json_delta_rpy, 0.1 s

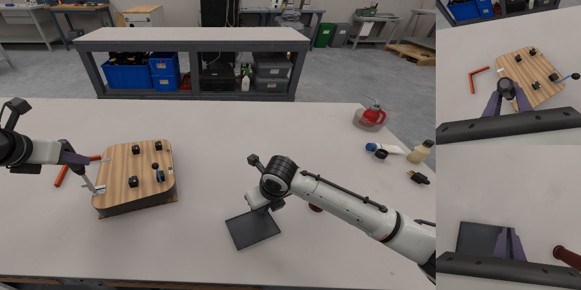R 499 -133 25, 25 -4 -97, 39 -91 14, 9. L 524 409 205, 61 0 -79, 0 -100 -1, 31. Base. Camera 154 2 595, 76 2 -65, 3 -100 0

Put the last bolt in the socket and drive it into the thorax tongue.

{"right": {"position": {"x": -0.1, "y": 0.4, "z": -1.3}, "grip": 0.08}, "left": {"grip": 0.17}}
